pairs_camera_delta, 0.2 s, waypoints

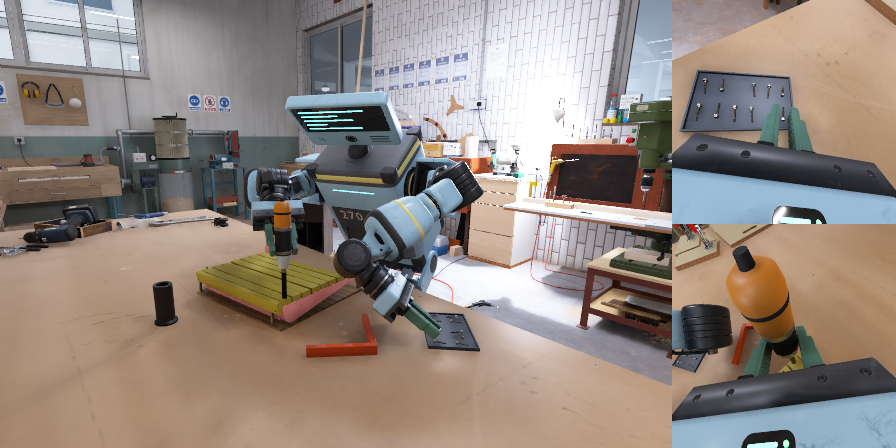R -108 50 785, 22 72 -66, -96 5 -27, 35. L 189 204 743, 76 64 -11, -31 20 -93, 13. Base. Camera 1153, 0 -98 -22

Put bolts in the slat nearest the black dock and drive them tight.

R: position x=+0 y=+5 z=+1 rotation rx=+0.9 ry=+0.3 rz=+0.1 grip=-35 | L: position x=+0 y=+1 z=+0 rotation rx=+0.4 ry=-0.1 rz=+0.7 | base forward=-1 left=+0 turn_left=+0.0
